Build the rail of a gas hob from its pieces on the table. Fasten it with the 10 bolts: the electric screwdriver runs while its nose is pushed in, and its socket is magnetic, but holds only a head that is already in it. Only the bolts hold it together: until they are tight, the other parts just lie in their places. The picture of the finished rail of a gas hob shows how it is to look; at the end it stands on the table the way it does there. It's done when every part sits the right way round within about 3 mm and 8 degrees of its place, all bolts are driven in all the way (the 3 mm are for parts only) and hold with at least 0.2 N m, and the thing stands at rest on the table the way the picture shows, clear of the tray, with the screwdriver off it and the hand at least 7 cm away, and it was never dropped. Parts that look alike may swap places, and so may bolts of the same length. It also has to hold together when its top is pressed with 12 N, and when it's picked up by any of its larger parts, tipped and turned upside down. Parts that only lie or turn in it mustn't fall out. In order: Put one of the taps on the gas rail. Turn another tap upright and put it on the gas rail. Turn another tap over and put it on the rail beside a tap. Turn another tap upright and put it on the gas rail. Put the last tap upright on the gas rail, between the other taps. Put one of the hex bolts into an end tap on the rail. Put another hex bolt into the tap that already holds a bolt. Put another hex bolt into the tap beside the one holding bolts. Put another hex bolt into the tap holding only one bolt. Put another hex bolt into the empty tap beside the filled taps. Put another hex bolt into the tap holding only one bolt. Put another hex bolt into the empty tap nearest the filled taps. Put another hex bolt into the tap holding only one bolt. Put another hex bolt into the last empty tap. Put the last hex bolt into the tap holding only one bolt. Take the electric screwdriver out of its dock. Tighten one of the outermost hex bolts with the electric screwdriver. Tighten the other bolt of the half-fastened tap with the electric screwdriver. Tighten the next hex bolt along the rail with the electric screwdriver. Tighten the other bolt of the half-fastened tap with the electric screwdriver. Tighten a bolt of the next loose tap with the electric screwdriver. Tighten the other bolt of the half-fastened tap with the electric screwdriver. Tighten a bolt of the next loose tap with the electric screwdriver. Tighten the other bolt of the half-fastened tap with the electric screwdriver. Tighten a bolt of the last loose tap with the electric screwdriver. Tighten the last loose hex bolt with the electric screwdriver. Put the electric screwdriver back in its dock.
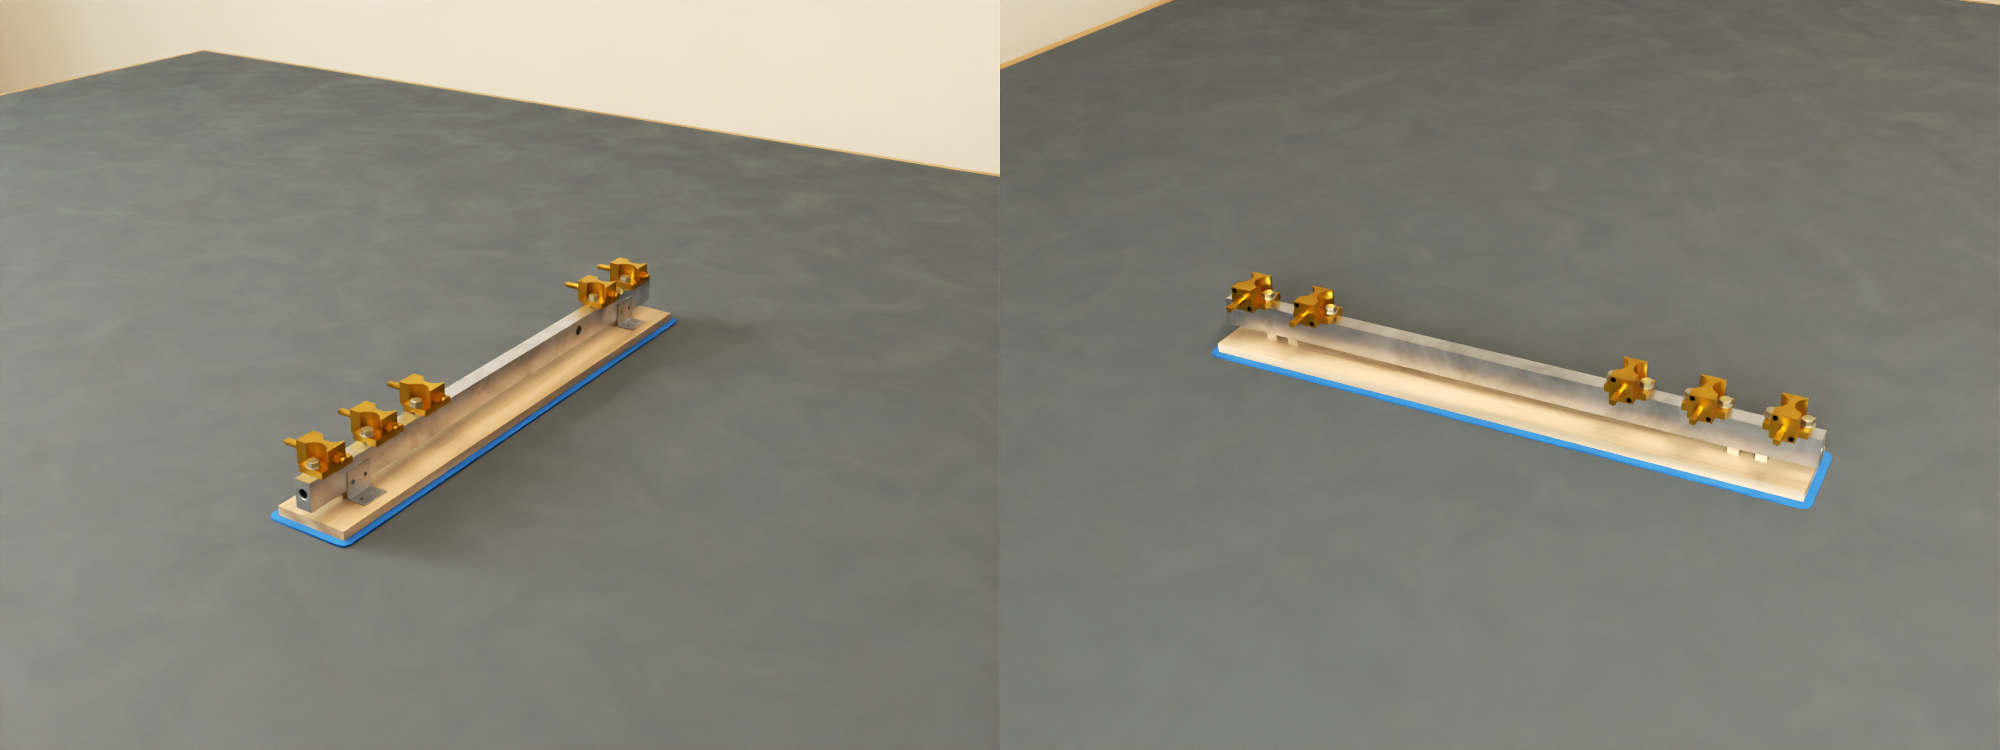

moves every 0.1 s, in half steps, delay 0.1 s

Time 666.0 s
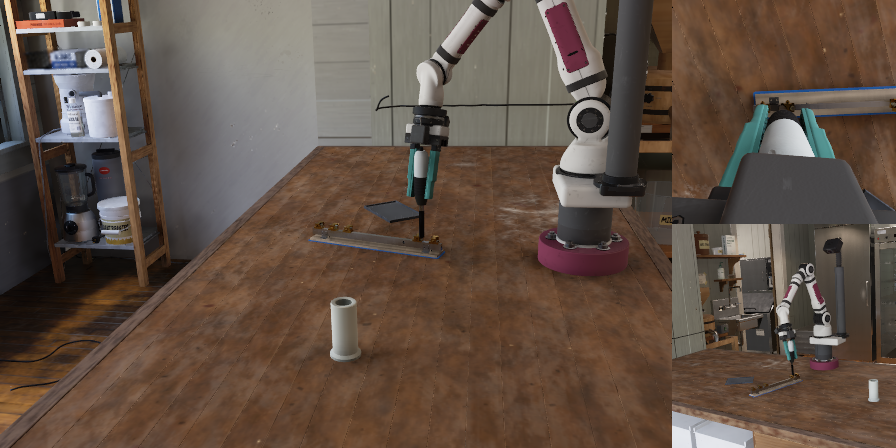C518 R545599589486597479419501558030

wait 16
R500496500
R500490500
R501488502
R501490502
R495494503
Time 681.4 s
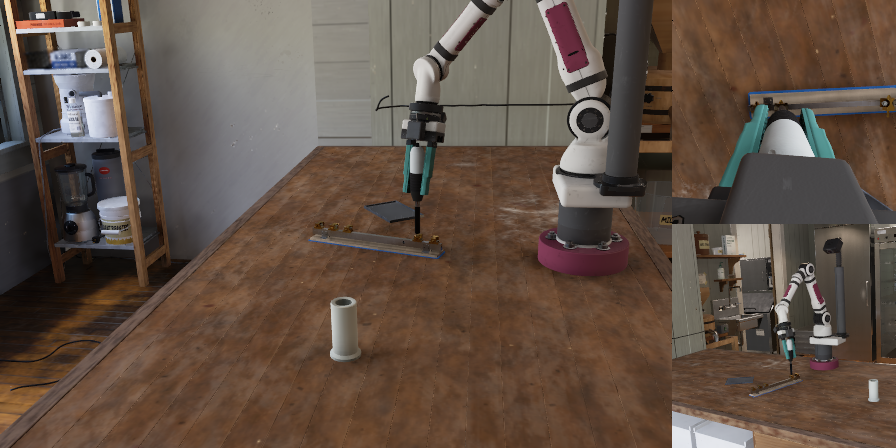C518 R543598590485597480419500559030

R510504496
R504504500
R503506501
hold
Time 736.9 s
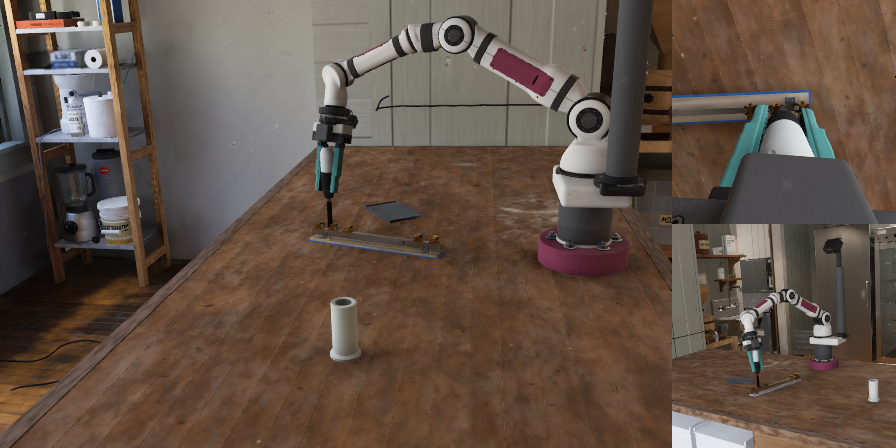C518 R496601615486597479419501558030

hold
R500510500
hold
hold
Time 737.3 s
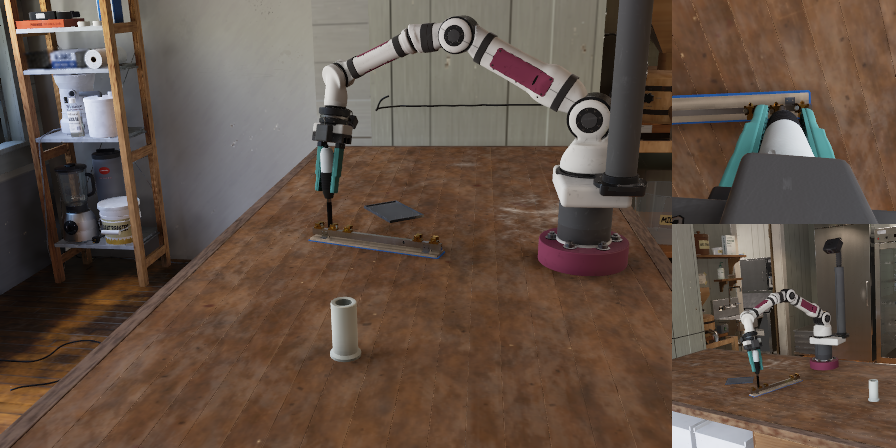C518 R496601615486597479419501558030

hold
R500510500
hold
hold
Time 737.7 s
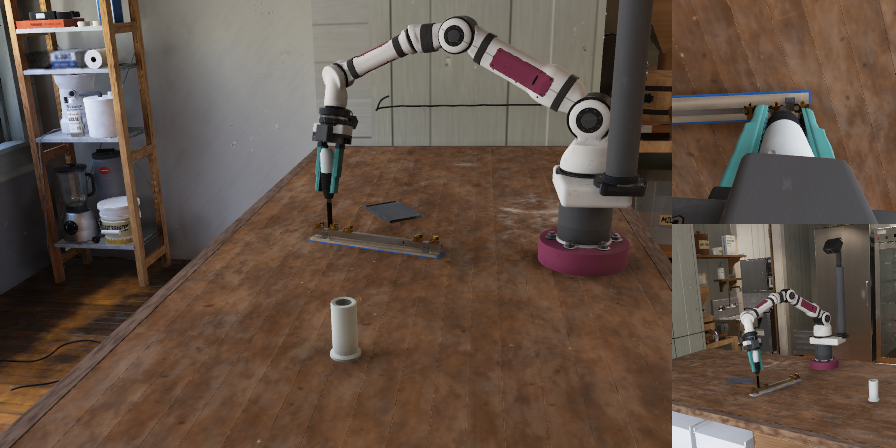C518 R496602615486597479419501558030

R502510499
hold
hold
R500510500
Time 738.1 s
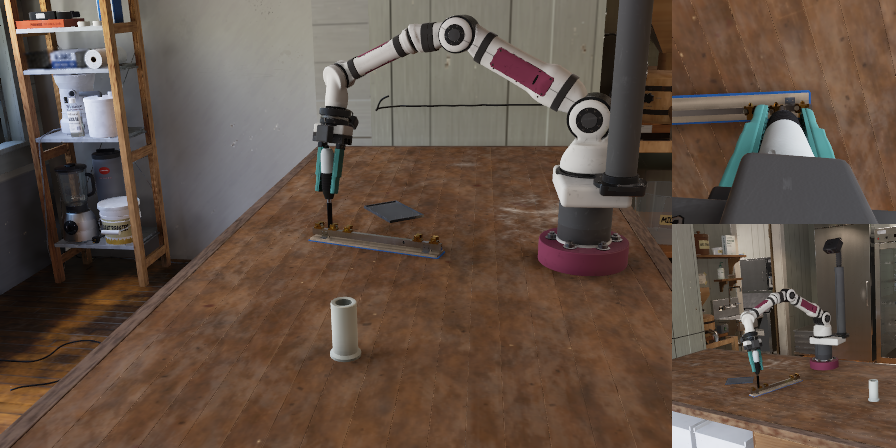C518 R496602615486597479419501558030

hold
hold
hold
hold
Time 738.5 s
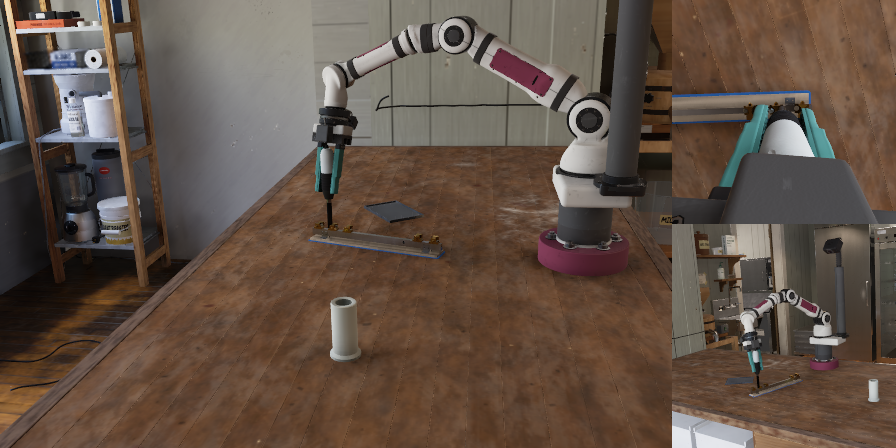C518 R496602615486597479419501558030

hold
hold
hold
hold
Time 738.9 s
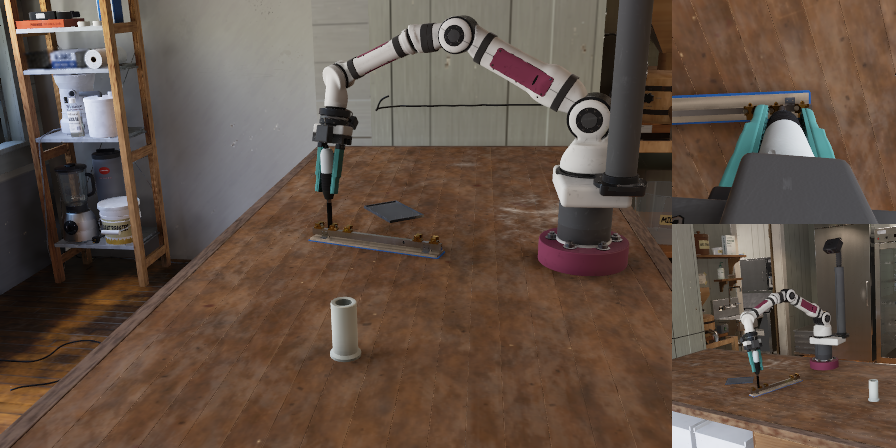C518 R496602615486597479419501558030

hold
hold
hold
R501506497
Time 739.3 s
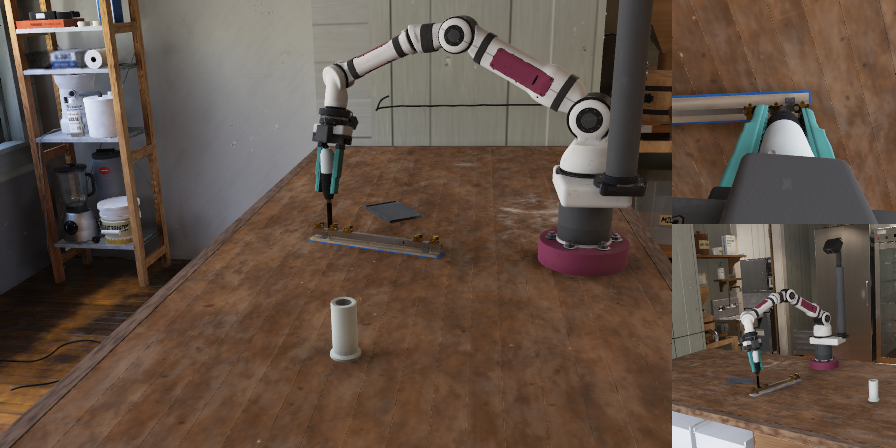C518 R496602615486597479419501558030

R501504497
R501502497500498500500
R502502499500494500500
R502502499499492498500
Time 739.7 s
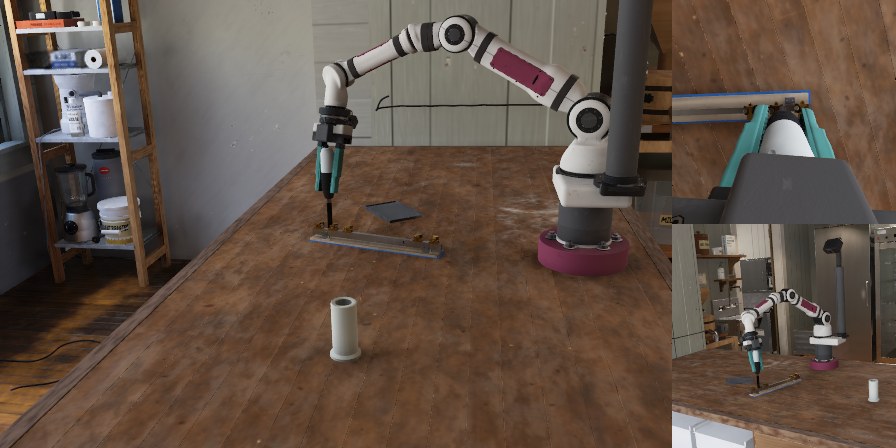C518 R496601615486597480418500558030

R502502499499492498500
R502502499
R502500499
R502498499
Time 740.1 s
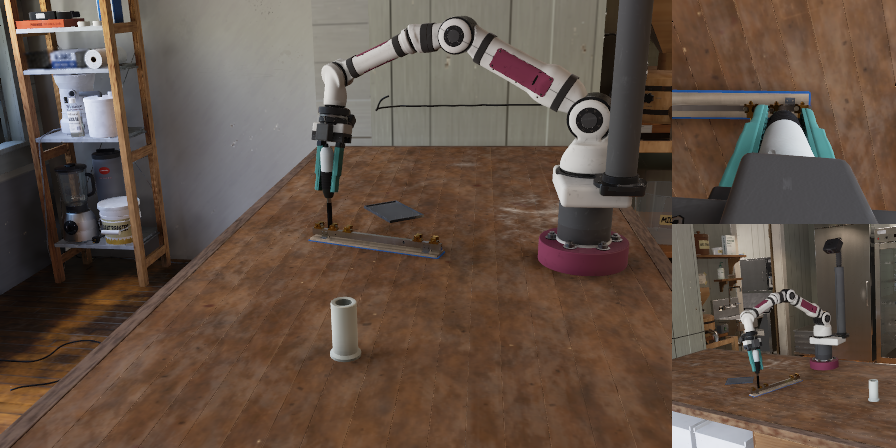C518 R496601615487597479416500554030

R502496499
R500492500
R500490500499502498500
R500492500500506500500
R500496500500510500500
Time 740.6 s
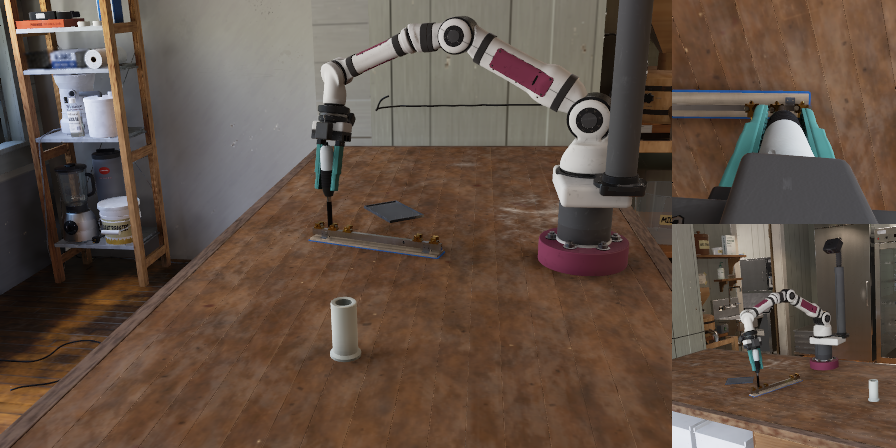C518 R496600615487597479416501554030

R500498500500508500500
hold
hold
hold
